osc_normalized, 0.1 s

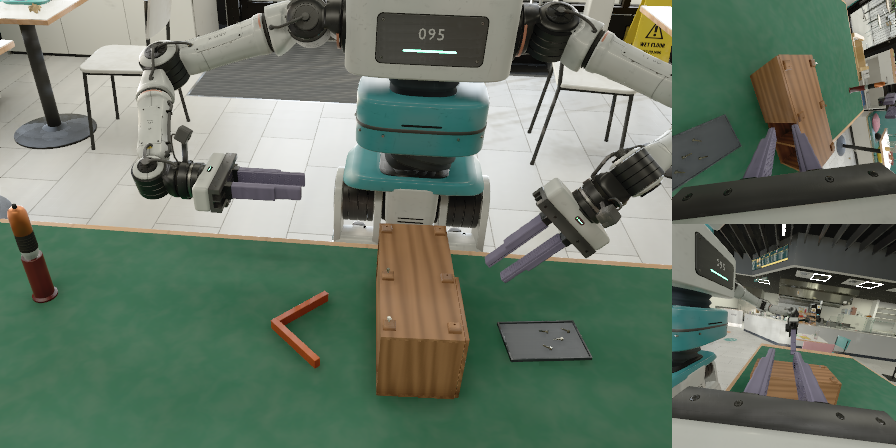R 386 -220 267, 0 100 0, 100 0 0, 34. L 446 139 169, 6 -68 -73, -11 -73 67, 30. Base. Camera 1275 -68 813, -82 -8 -57, -10 99 1

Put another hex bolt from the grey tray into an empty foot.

[0.000, 0.000, 0.000, 0.000, 0.000, 0.000, 0.47, -0.003, 0.099, -0.044, 0.088, 0.132, 0.171, 0.53, 0.000, 0.000, 0.000]
